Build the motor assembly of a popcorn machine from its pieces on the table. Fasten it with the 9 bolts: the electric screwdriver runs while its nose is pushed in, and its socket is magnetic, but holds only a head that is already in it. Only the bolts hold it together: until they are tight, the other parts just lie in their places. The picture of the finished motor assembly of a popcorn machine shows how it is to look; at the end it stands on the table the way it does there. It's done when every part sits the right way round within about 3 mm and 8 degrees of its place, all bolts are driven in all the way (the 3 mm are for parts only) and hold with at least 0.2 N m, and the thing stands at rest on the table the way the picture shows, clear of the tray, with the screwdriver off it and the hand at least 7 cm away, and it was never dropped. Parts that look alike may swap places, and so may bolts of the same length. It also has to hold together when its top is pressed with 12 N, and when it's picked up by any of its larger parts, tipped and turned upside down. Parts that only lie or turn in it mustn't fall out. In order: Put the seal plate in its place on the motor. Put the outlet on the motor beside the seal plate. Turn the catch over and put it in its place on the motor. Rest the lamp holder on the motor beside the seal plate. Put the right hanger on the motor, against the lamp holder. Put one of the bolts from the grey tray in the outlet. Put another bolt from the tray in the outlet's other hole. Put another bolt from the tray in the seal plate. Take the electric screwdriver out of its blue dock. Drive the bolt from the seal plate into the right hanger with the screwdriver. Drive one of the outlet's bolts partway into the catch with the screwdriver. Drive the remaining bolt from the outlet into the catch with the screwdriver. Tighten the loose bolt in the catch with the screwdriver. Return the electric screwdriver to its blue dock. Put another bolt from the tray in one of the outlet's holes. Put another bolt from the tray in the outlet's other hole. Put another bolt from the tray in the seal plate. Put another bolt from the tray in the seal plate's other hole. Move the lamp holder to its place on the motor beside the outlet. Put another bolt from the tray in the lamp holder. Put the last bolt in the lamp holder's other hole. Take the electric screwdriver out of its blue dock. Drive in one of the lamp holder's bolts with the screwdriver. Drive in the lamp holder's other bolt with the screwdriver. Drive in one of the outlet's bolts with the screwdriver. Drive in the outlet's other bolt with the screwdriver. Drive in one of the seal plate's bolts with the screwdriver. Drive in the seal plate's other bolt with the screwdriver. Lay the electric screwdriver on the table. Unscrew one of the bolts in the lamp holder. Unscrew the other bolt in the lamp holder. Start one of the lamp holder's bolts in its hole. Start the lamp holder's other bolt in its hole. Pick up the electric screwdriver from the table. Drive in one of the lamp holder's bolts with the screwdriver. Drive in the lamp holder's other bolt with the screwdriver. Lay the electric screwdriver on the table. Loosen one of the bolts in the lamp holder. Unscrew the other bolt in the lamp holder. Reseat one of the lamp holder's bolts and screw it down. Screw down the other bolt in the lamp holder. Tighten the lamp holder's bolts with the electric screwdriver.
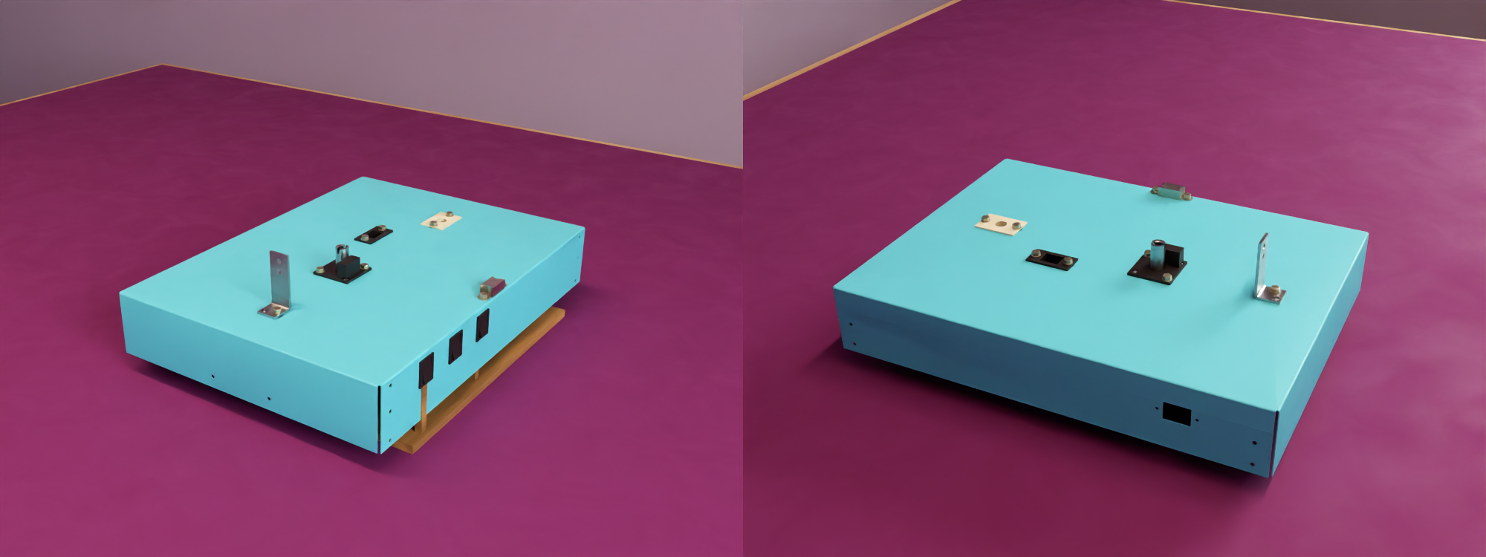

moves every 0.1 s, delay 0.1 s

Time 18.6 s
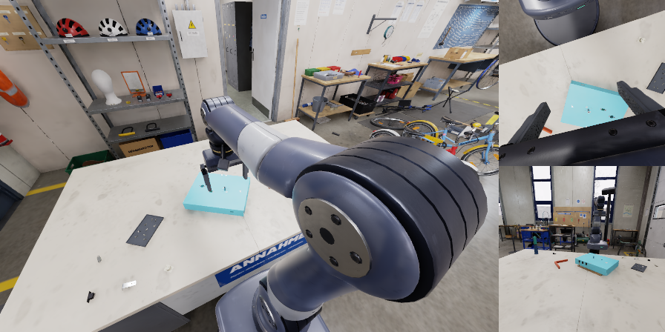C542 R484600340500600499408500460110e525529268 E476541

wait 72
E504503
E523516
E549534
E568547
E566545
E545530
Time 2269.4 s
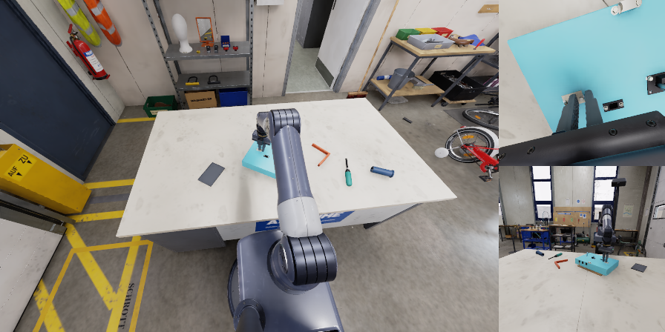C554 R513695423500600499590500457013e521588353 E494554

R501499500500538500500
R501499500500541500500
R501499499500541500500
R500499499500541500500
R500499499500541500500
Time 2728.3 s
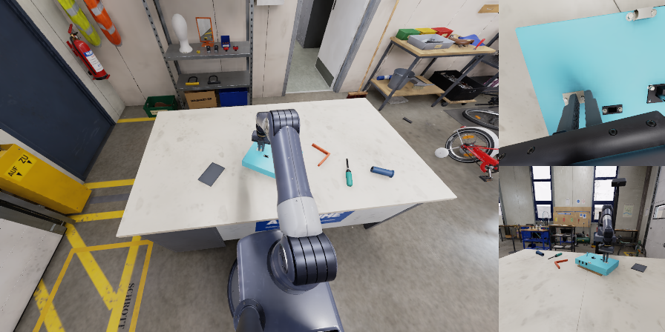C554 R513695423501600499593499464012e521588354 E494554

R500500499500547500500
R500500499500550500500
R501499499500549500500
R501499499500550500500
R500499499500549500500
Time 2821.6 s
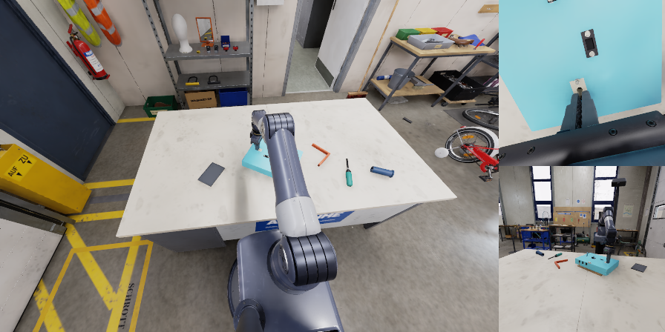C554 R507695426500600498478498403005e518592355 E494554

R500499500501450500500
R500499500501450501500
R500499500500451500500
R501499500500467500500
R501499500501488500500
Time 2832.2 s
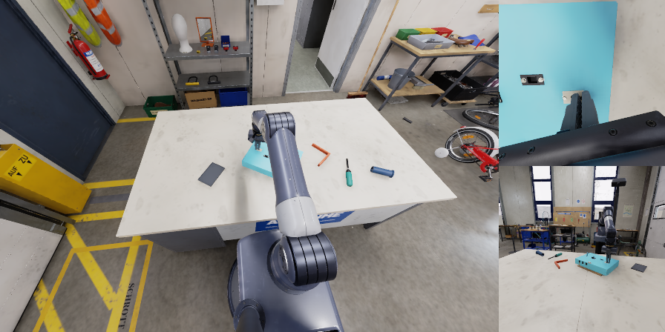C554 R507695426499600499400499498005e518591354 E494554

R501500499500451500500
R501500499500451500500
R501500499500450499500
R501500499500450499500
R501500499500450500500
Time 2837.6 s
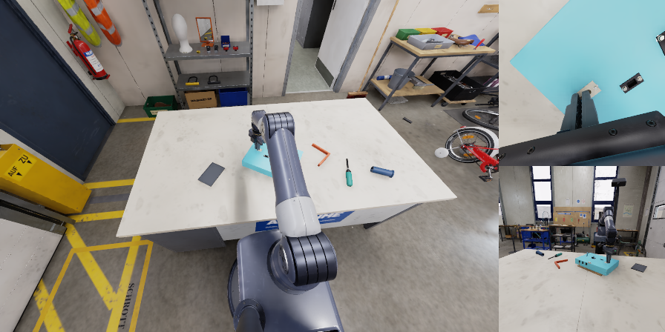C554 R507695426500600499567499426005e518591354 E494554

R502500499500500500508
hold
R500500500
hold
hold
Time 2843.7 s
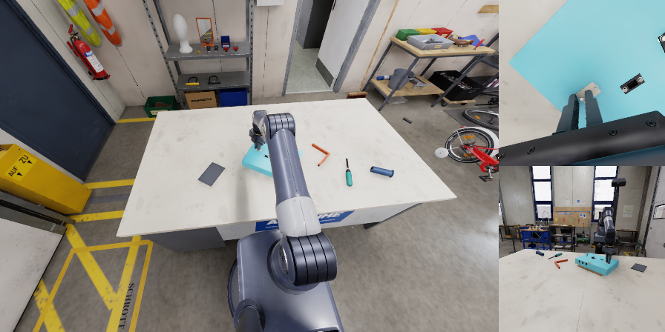C554 R507695426498600498567500426013e518593355 E494554

R500509499500500498500
R500509499502500498500
R500509500503500498500
R501509500504500499500
R500509499504500501500
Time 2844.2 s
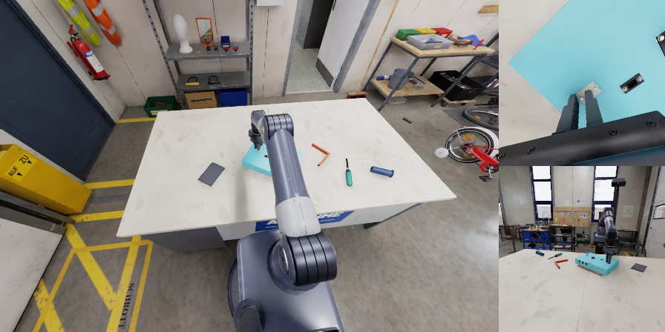C554 R507695427502600500567498426013e517592355 E494554

R500509499502500502500
R500509499500500503500
R500509499498500503500
hold
R500509499499500500500
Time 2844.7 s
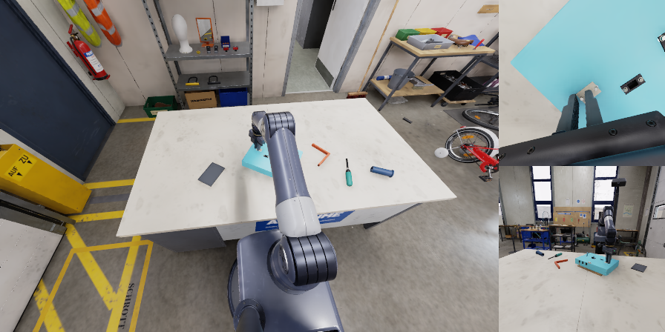C554 R507695427499600500567501426013e518592355 E494554

hold
R500508499499500499500
hold
hold
hold
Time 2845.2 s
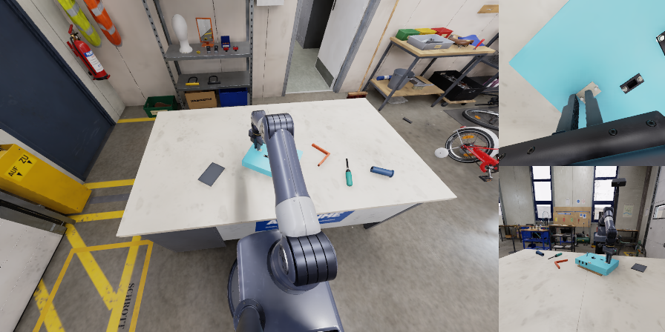C554 R507695426501600499567498426013e517593355 E494554

hold
hold
hold
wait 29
R500506498
R500504498
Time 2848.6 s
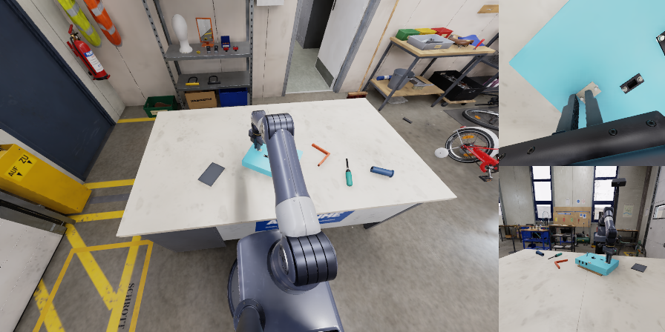C554 R507695426501600499567499426013e517593355 E494554

R500503498
R500502498
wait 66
R500501498
R500500498
R500498498
R500497499
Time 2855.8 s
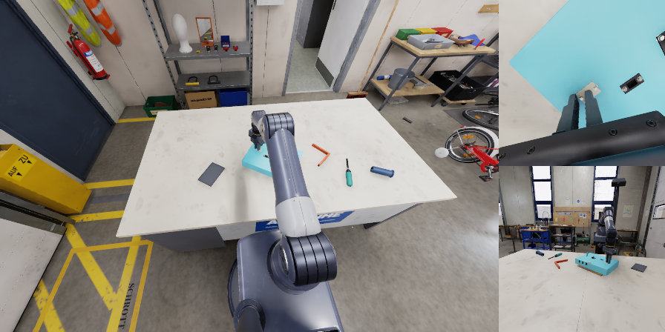C554 R507695426501600499567499426013e517592354 E494554

hold
hold
R500499499
hold
hold
R501499499
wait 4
R500499499500500500503
hold
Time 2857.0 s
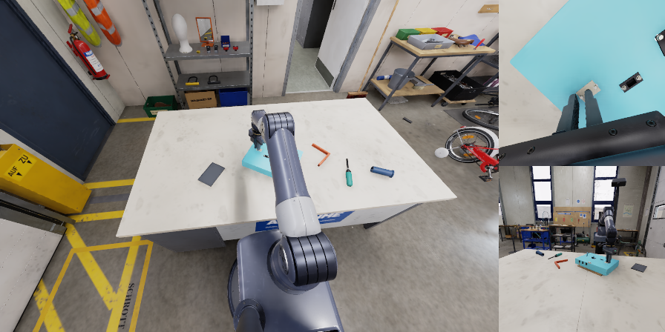C554 R507694426500600499567499426014e517592354 E494554

R501499499500502500500
R501499499500519500496
R501499499500539500500
R501500499500548500500
R501500500500549500500
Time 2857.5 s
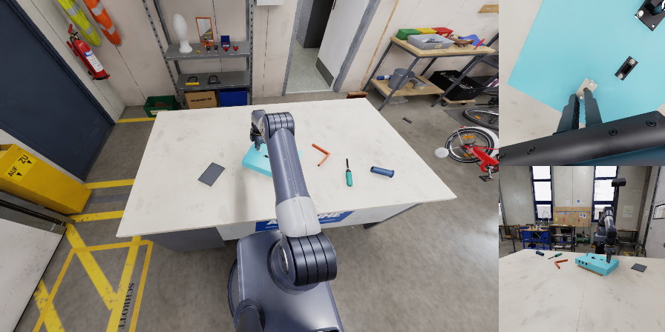C554 R507694426500600498524498403012e518592354 E494554

R500499500500549500500
R500499499501549500500
R500499499501549500500
R500499499500550500500
R500500499500550500500
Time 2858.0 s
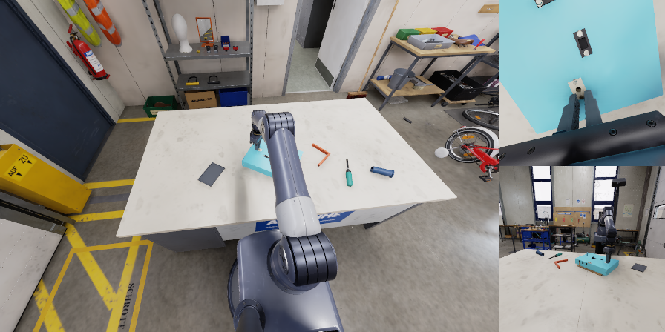C554 R507694426500600499435499424012e518591354 E494554

R500500499500550500500
R500499499500549500500
R501499499500549501500
R501499499500549501500
R501499500500550500500
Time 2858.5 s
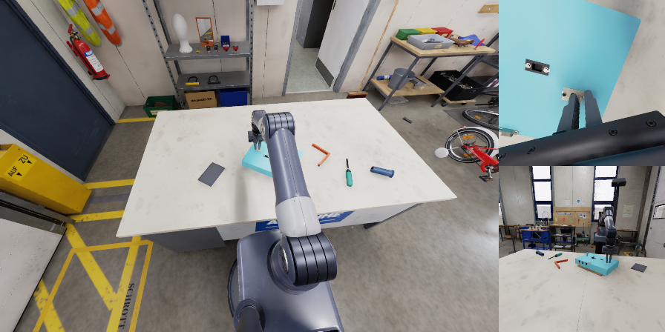C554 R507695425499600499400499499012e518591354 E494554

R500500500500550500500
R500500499500549500500
R501499499500550500500
R501498500500549500500
R501498500500550500500
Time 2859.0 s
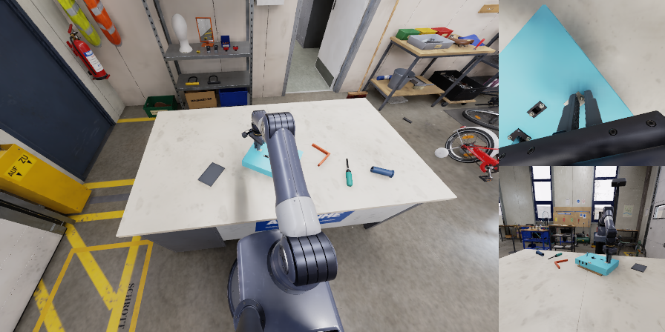C554 R507695426499600500450500586012e518591354 E494554

R500499499500549500500
R500499499500550500500
R501499500500548500500
R501499500500531500500
R501499499501511500500
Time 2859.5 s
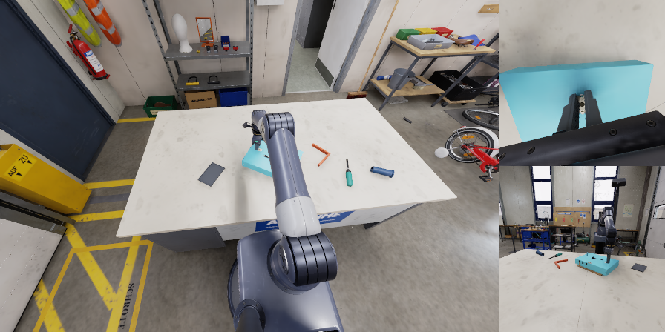C554 R507694426500600499530501596012e518592354 E494554

hold
hold
hold
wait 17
R501500499
hold
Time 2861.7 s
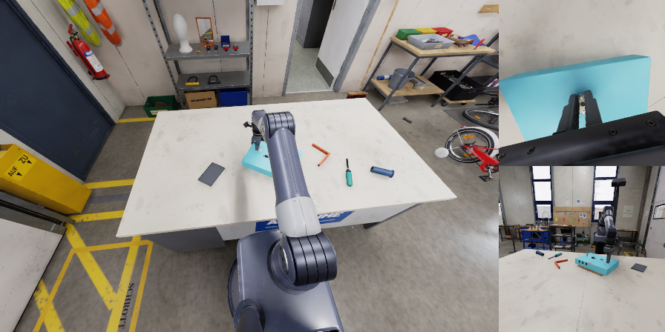C554 R507694426500600500531500595012e518591354 E494554

R501500498
hold
R500499499
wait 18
R501499499500500500488
hold
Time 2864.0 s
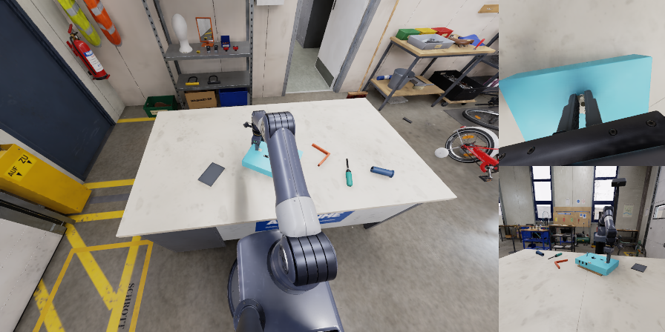C554 R507695426500600500531500595012e518591354 E494554

hold
hold
hold
hold
hold
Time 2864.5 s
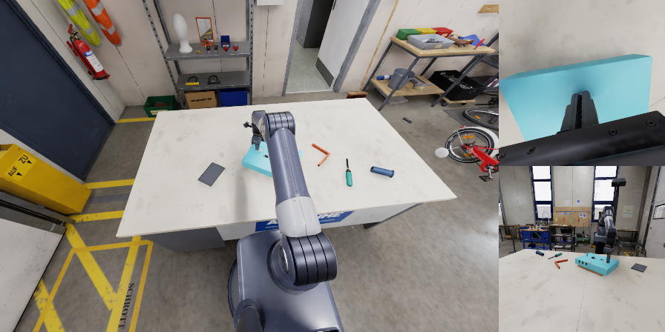C554 R507695426500600500531500595005e518591354 E494554

hold
hold
hold
hold
R500499499500499500500
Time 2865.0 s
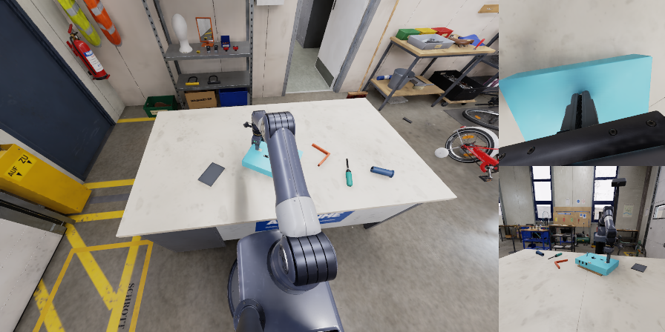C554 R507695426500600500531500595005e518591354 E494554

R500499500500485500500
R500499500500465500500
R500500500500454500500
R500500499500451500500
R500500499500451500500
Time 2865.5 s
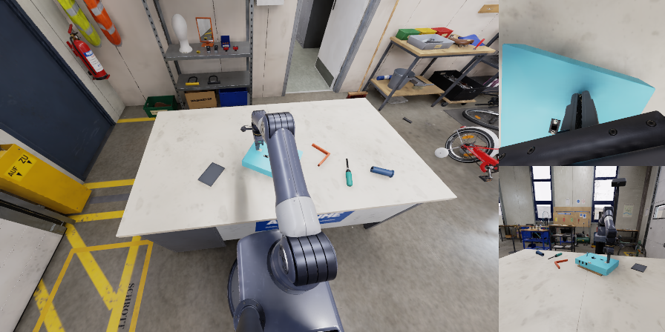C554 R507695426500600500478500597005e518591354 E494554

R500500499500450500500
R500500499500450501500
R500500499500450501500
R500500499500451500500
R500500499500451500500
